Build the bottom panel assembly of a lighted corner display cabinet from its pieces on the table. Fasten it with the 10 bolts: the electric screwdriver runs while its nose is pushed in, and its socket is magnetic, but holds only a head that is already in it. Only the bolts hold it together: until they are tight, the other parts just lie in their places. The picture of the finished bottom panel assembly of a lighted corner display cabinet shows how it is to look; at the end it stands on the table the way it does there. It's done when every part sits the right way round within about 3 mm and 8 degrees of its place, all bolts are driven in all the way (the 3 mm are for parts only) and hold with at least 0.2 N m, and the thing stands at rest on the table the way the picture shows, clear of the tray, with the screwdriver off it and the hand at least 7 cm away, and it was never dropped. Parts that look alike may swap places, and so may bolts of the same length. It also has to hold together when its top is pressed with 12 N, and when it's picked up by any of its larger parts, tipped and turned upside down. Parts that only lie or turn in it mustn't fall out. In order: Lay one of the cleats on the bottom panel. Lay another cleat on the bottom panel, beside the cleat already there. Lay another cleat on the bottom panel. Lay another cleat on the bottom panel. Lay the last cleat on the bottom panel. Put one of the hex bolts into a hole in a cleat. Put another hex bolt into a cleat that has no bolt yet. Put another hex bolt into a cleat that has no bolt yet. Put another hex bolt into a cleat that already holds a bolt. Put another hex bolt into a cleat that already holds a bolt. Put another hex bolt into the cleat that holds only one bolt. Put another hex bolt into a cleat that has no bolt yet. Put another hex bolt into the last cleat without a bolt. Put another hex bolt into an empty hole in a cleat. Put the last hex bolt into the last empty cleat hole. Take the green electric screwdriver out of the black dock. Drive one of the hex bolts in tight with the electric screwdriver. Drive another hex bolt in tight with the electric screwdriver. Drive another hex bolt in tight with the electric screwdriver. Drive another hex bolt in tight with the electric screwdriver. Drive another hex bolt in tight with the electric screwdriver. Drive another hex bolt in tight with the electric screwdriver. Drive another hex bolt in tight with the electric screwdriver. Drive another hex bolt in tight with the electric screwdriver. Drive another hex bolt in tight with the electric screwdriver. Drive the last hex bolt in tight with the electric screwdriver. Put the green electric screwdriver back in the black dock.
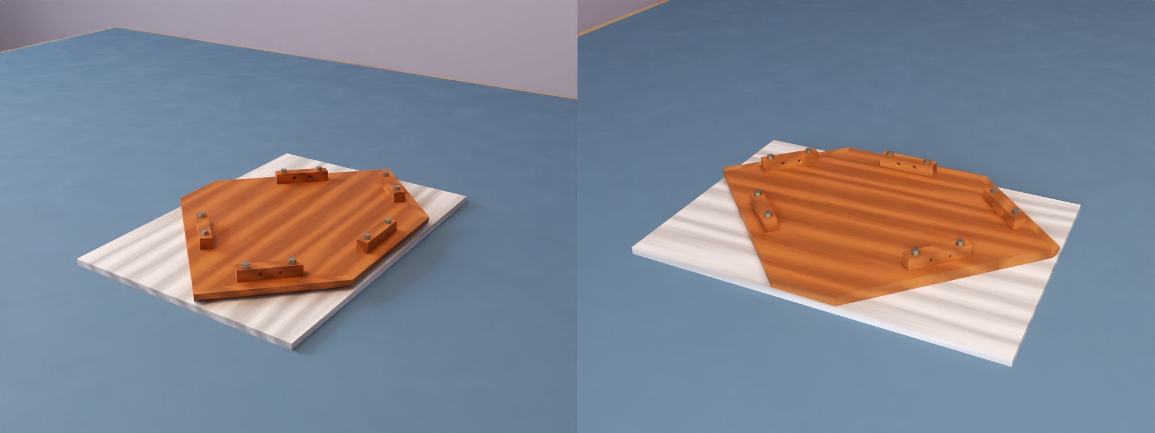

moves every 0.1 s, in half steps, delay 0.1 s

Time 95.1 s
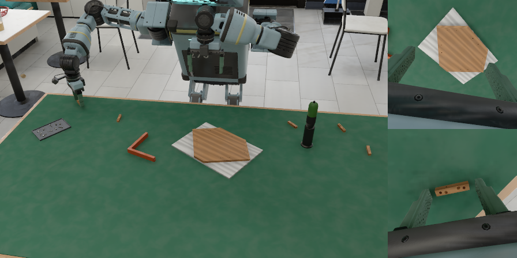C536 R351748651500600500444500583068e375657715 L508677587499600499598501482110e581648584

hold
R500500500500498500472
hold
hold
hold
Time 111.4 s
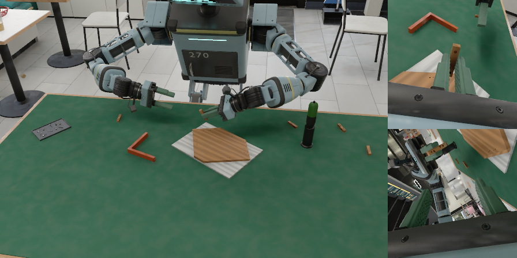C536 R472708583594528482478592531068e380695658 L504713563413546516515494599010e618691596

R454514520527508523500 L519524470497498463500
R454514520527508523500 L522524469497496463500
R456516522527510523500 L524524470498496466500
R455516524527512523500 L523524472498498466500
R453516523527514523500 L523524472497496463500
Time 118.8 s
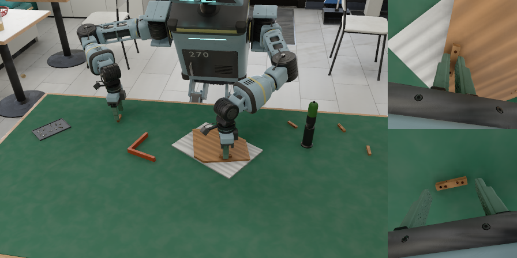C536 R407744615501600501507499600068e371675681 L525744536501600499496501600010e584672582

L500504500
hold
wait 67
R498502499499500502500 L500502500500500500514
R498508499
R500514500
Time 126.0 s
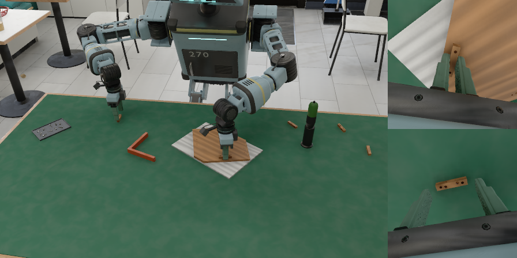C536 R407744615501600500507500600068e371675681 L524745536501600499496501600017e584673582

R498518499499500502500
R498518499 L500498500
R500514500 L500490500
R500510500 L500482500
L500472500
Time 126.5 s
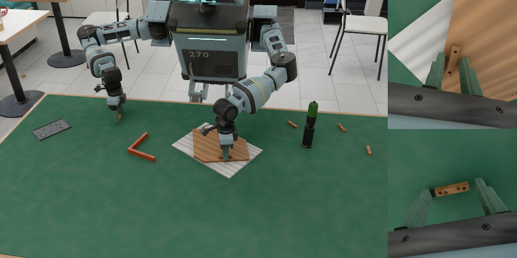C536 R407748615500600500507500600068e371676681 L524744536501600499496501600024e584672582

R500500500500500500472 L500468500
L500472500
L500482500
hold
hold
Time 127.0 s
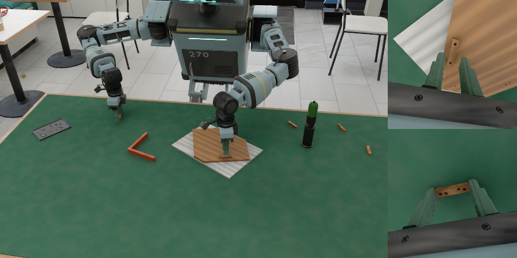C536 R407748615500600500507500600051e371676681 L525738536501600499496501600024e585669582

hold
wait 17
R500496500 L499498502501500502500
R500490500 L496494505502498507500
R504480499 L493492508502496513500
R512468495499498496500 L492488514504494520500
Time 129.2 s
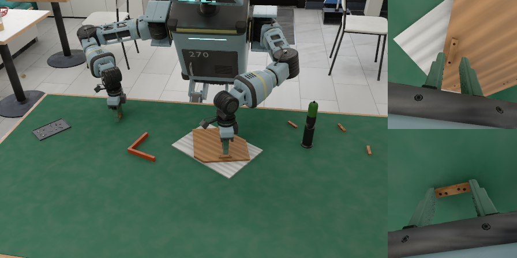C536 R407748615500600500507500600051e371676681 L524737536498600500496500600024e586669582

R526458489499494489500 L487484521506492527500
R545454482496490484500 L486480525507492531500
R562454475494488477500 L486480525508490534500
R573454468494484471500e502494471 L485480523508490534500
R580456464491482468500 L483480522510490535500
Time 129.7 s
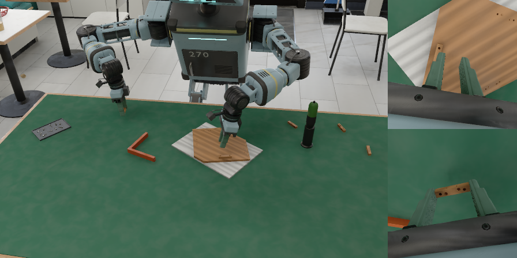C536 R416736611511599498501502600051e371675678 L521732542473596504489493599024e598671584

R584456463489484467500 L482480524512492535500e544516513
R586456466489484467500e506504466 L482478524510492535500
R584458465487484469500 L484478524511492533500
R583460462487484469500 L484478524512492535504
R584468463487484469500 L486486525515492534500
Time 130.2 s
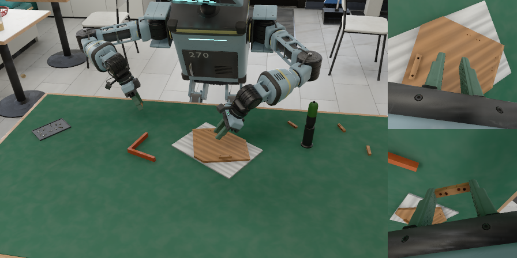C536 R439724601541591492487515598051e373675669 L516726548443582509486479597024e609675588

R585466461485484468500 L487482523515492534500
R582468464483486468500e514512462 L486480525515494534497
R579470466482488469500 L486480525513494533500
R580472464482488469500 L486480525515494534500
R582476464480488469500 L487480523515496534500
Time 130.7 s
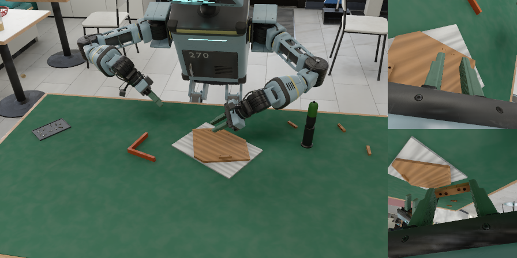C536 R459716592564576488480531593051e376679657 L513722555422561514488463592025e618685594

R582478464480490469500 L489482524515496534500
R581478466480490471500 L489482524517496534500
R580480464478490470500 L491482524517498534500
R576484463480492471500e537540461 L491482524515498532505
R567486464481494473500 L489482524515498532500
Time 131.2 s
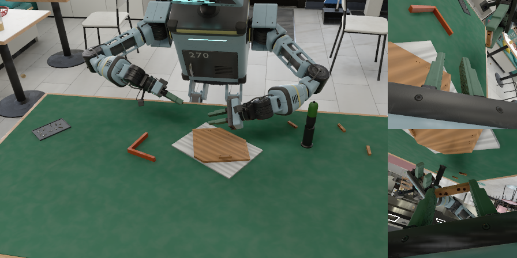C536 R484709581586549484483556581051e385689646 L509716562406528518500447585025e621697600

R552488472486496479500 L489484524517500534496
R534492483491498487500 L491486524517500534500
R519496491494500492500 L491484524517500532500
R507500498 L491484524517502532500
L493486523515502532500
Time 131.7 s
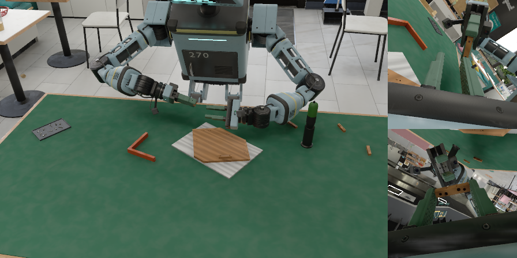C536 R496706575593532483491567574051e392697639 L507712568402498519516437576026e620711608

L496488520514502529500
R500500500 L497490516512502522504
L497494511508502515500
L498498506504500507497
L499500502501500502500
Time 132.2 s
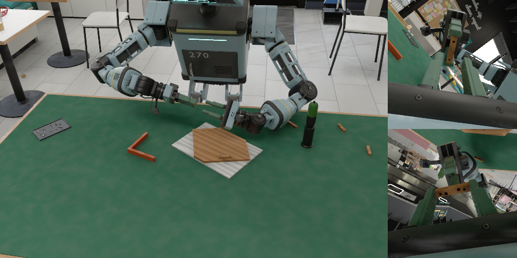C536 R497706574593531482491567574051e392698639 L505709573406471518533434567030e615722614

hold
hold
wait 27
L498500499
L492498500
L485496500
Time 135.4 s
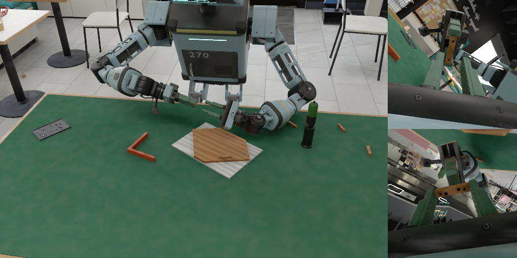C536 R497706574593531482491567574051e392698639 L505709574407469518535434567027e614723614

L477494501502500499500
L472494502
L472492504
L476492503
L484494504
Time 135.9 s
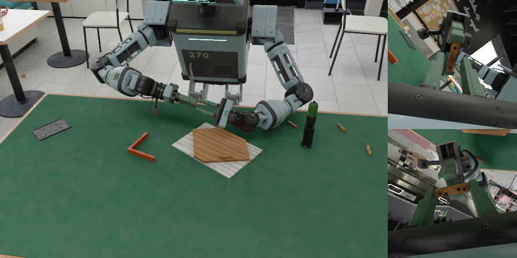C536 R497706574593531482491567574051e392698639 L499707574407469518535433566027e611723612

L491496503
L496498501
hold
L500500500500498500473
hold
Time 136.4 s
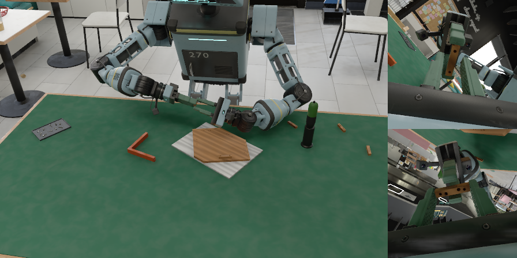C536 R497706574593531482491567574051e392698639 L496706575406469518534433566027e609723611

hold
hold
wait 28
R500500500499500502517
hold
R500500500500500500500
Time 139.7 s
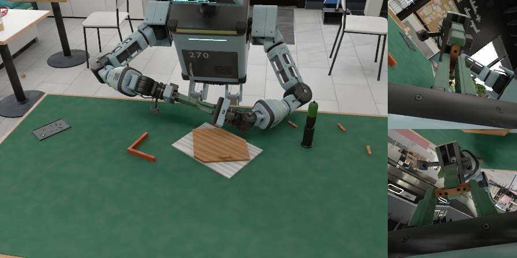C536 R497706575593532483491567574052e392698639 L496706575406469517534433566010e609723612

hold
R498500499
R493496502 L501502498
R484492505 L503502497501502496500
R468488509499500502500 L507504496503502490500
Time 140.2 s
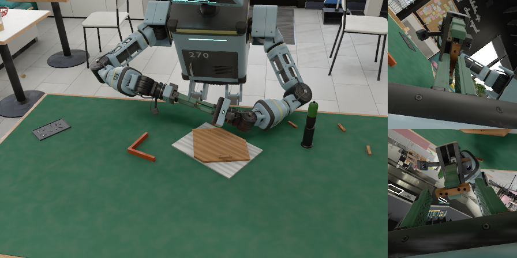C536 R497706574593532483491567574068e392697640 L496706575406469517534433566010e609723612

R452486515499500504500 L512506493505502485500
R438486519499498510500 L517508491507502477500e534454479
R430488525499496518500 L521512486509502469500
R424492529498496527500 L524514484510502466500
R421498532496496532500 L524514484511502464500
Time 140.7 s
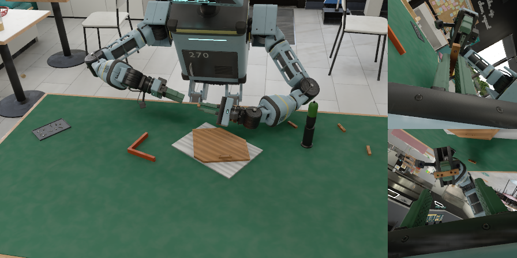C536 R482702579591539483485567573068e384692648 L500708572403485518523424562010e616714607

R419502534495494536500e467448540 L524514484511500464500
R420506536497492537500 L526516485511500464500
R419510534500492535500 L526516483511498464500
R419516532500492535500 L526516483511496464500
R419520532499492537500 L528516483511496464500
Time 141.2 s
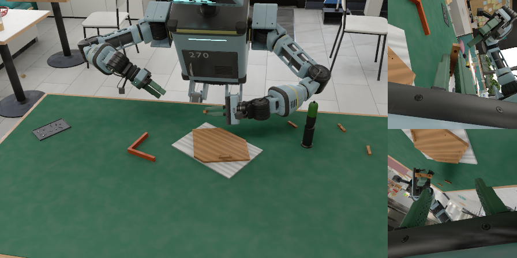C536 R462703588576563486462561569068e376680659 L506712568402513518498416553010e624696602

R421524532500492535500 L528518483511496464500
R426526532499490531500 L528520483509494463500
R435524528500492527500 L527518485509492463500
R454516520500494521500 L527518485509492465500
R472510510500496513500 L528518483509492465500
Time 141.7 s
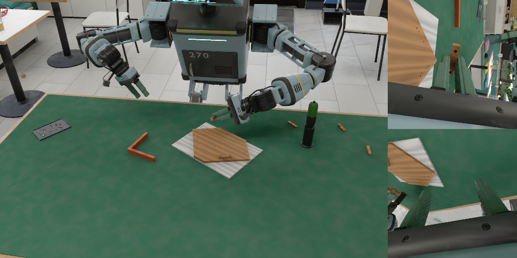C536 R440709597552585490439545565068e373676668 L515717563413546515463417543010e626681598

R486506504 L528518483509490463500
L528518483507488462500e487448488
L530520484507488464500
L530520484506488466500
L530520484504486466500
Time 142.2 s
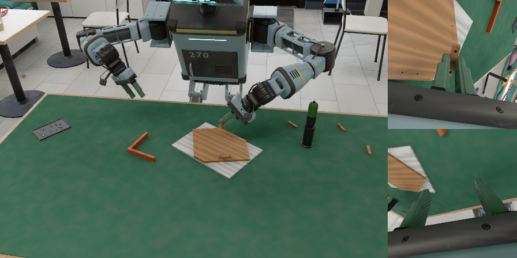C536 R436711599547588491435542564068e372675670 L523722559431572511434432531010e623668595

L532520483505486464500
L532520485505486464500
L532520485502484465500
L532522485500484466500e472464489
L532522485500484466500
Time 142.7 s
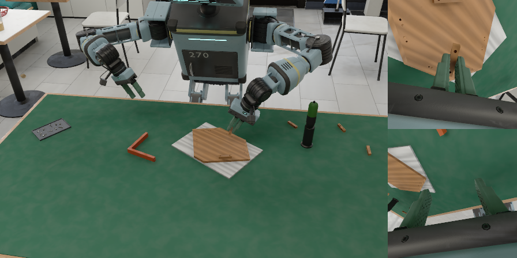C536 R436711599547588491435542564068e372675670 L531728554457590507412456518010e618660592

L532522483500482466500
L534526485498482464500
L532520485497484468500
L530522484497486470500
L525526487497488476500
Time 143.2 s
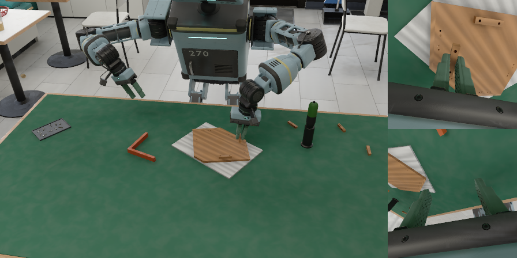C536 R436711599547588491435542564068e372674670 L540734550486599501401486503010e609653589

L515528492496492484500
L509530497499496491500
L504528499
L500520500
L498512501
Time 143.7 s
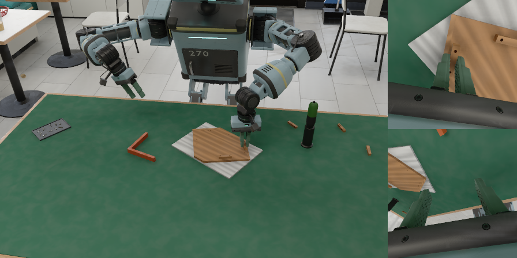C536 R436711599547588491435542564068e372674670 L545741548500600499400499496010e604654587

L498506501
hold
hold
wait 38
L500502500
L500506500
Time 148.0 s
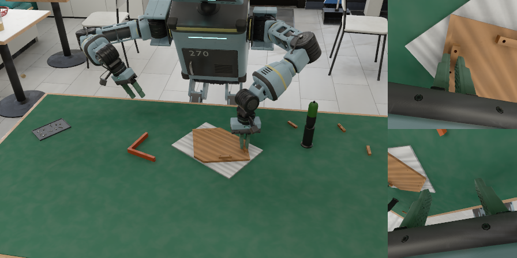C536 R436711599547588491435542564068e372674670 L544743548499600499400499496010e603655587

L500510500502500501500
L498510499
L498506499
hold
L500502500
hold
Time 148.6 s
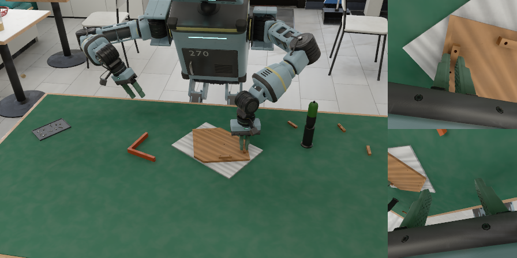C536 R436711599547588491435542564068e372673670 L544745548499600500400499496009e603656586

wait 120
L500502500500500500515
L500502500500500500514
hold
hold
hold
L500496500
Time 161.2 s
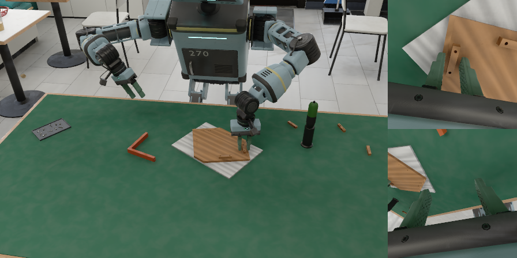C536 R436711599547588491435542564068e372674670 L544745548499600500400499496023e603657586

L500488500
L504476501500502500500
L507466504500504500504
L519464514500512500500
L536466528500520500506
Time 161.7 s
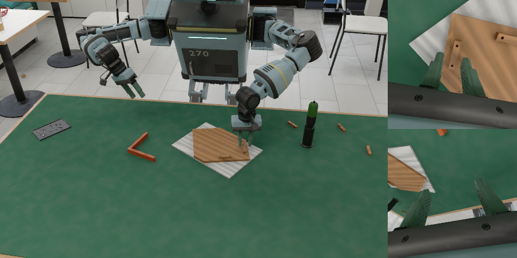C536 R436711599547588491435542564068e372673670 L545739549499600500400499499027e604654587

L551470539500526500500
L561478546500532500506
L568482550500534500500
L570484553501536498506e571490549
L570490553501536498500
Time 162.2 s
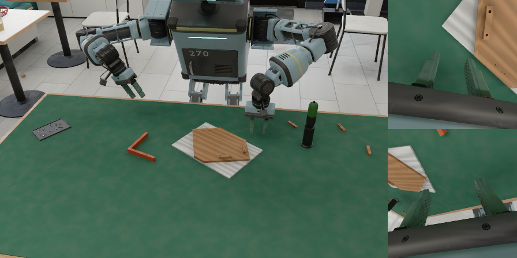C536 R436711599548588491435542564068e372674670 L561732560499600499404499527045e622650596

L569494555502536499506e577522557
L570496553501536498500
L570504551501536498506
R500504500 L567510554502536499500e562536571
Re501504496 L565508553500536500505
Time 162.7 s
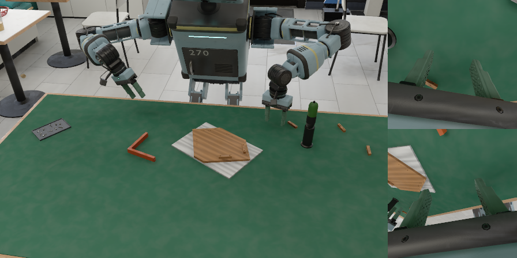C536 R436711598547588491435542564068e372673670 L580731575500600499419501558058e641654612

L567512554500536500500e555538581
L566514550500536500504
L562528550502532499500
L552528541501526498500
L539536531501518498500
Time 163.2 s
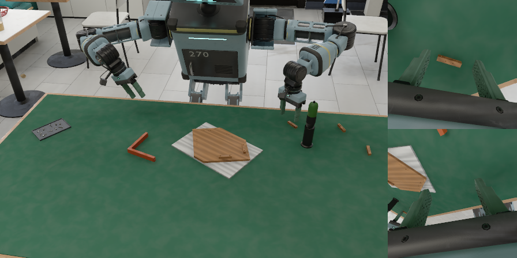C536 R436711598547588491435542564068e372674670 L598736589500600499442501581067e655665635

L524538518501512498500
L510530507
L502520501500502500504
L500512500
L500504500500500500497
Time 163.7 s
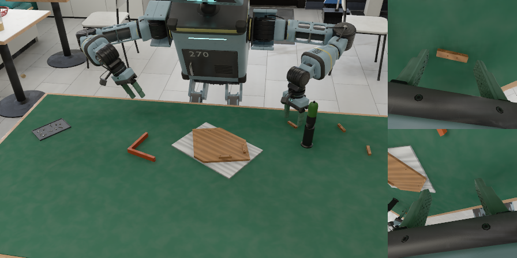C536 R436711598547588491435542564068e372674670 L602744592501600499449502586071e658668642

hold
hold
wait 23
L500502500
L500508500502500501500
L500512500
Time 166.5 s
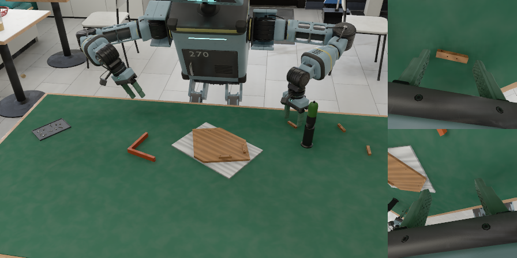C536 R436711598547588491435542564068e372674670 L602745592501600499449501586068e658668641

L500516500501500502500
L500518500
L500514500
L500508500
hold
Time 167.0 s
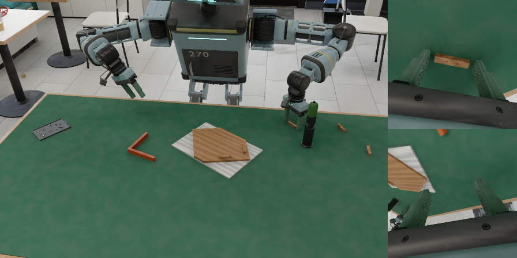C536 R436711598547588491435542564068e372674670 L602749592500600500449500586068e657668640

hold
L501500498500500500472
hold
L500500500
hold
hold
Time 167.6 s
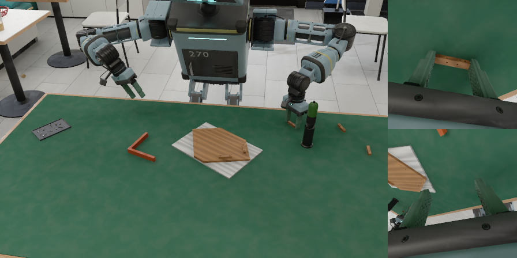C536 R436711598547588491435542564068e372674670 L602749592500600500449500586051e657668640

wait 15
R500500500500500500503
R504500499 L500496500
R509498497498500501493 L500490500
R521494494493498502500 L496480499500498500500
R533492489487498500495 L492468500501496502500
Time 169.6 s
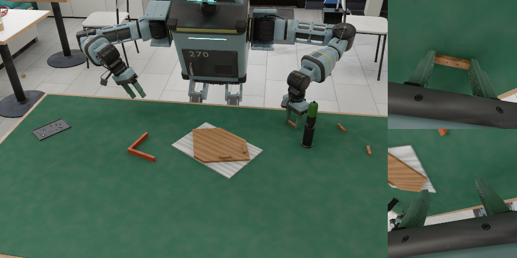C536 R437711598547588491435542563065e373674669 L602748592500600500449500586051e657668640

R542490486485498500500 L479464500503490505500
R546490485484498499496 L466464496502482507500
R549492484482496499500 L452468492503476509500
R551492484482496499496 L442472491505472512500
R551492484483498501500 L437476487506468514500
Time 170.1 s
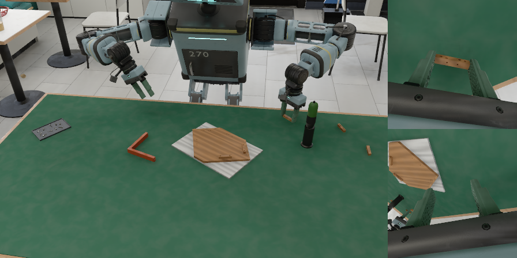C536 R448708595547586480433550555056e374676664 L595739591495600502438495578051e656667638

R551494482483498501495 L435478486508468515500
R551496482481496500500 L435478488509468513500
R551498484481496500496e514504469 L434478490509468513500
R551502484483498501500 L435478488509468513500
R551502484483498501496 L435480488510468514500
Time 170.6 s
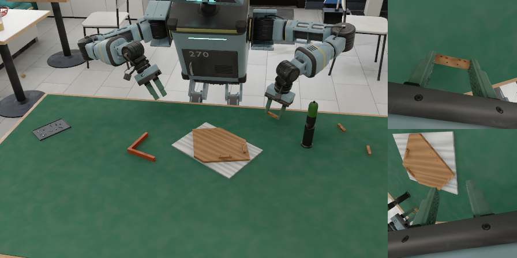C536 R462707590547582467431558544043e377678656 L577732588481598505419481555051e651662626

R551506482483498501500 L437482487510468514500
R551506482481498500496 L436482489513468512500
R553506483480498502500 L436482489513468512500
R551506484482498503496 L436482491513470512500
R551510484483498501500 L436482491515470513500
